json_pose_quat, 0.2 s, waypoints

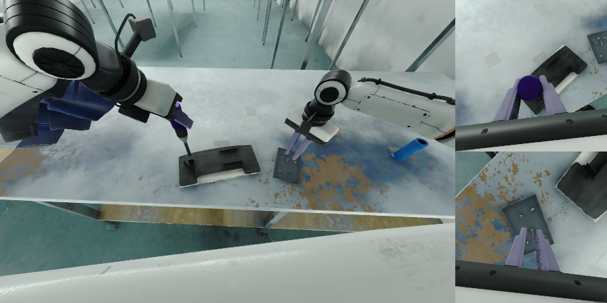R 435 -276 81, 0 1 -100, 82 57 0, 19. L 461 85 251, 44 -25 -86, -50 -87 -1, 37. Base. Head -6 54. Camera 143 -8 532, 58 -6 -81, -10 -99 0
{"right": {"position": [0.435, -0.276, 0.081], "rotation": [0.000, -0.465, -0.885, -0.003], "gripper": 0.019}, "left": {"position": [0.461, 0.085, 0.251], "rotation": [0.064, 0.933, -0.248, 0.253], "gripper": 0.037}, "base": [0.000, 0.000, 0.000], "head": [-0.105, 0.942]}

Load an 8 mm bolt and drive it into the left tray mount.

{"right": {"position": [0.432, -0.276, 0.078], "rotation": [0.000, -0.587, -0.809, -0.003], "gripper": 0.011}, "left": {"position": [0.460, 0.085, 0.252], "gripper": 0.027}}
